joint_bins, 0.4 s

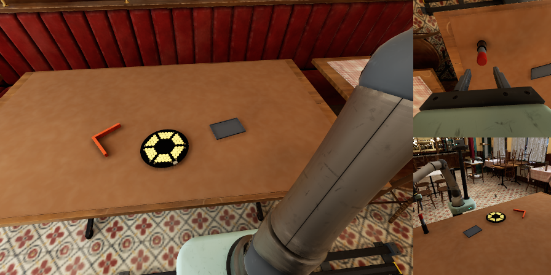R joints 38 20 -18 89 12 68 -57, 385 -405 244, 12 0 -99, 2 100 0, 52. Torso joints 405. Base. Camera 9 141 652, 63 -7 -77, -12 -99 0

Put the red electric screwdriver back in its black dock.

done
